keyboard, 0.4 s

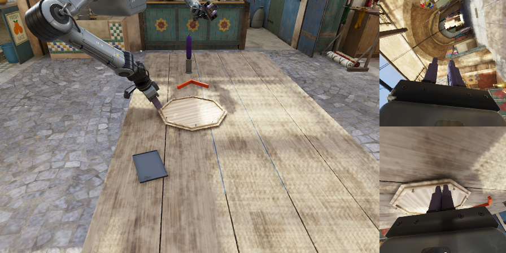R -143 543 1031, 37 89 27, -49 -6 87, 6. L 118 184 1422, 4 -21 -98, 60 79 -14, 27. Base. Camera 595, 0 54 84, 100 -1 0

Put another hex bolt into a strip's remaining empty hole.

R> d1 f9 s1 x6
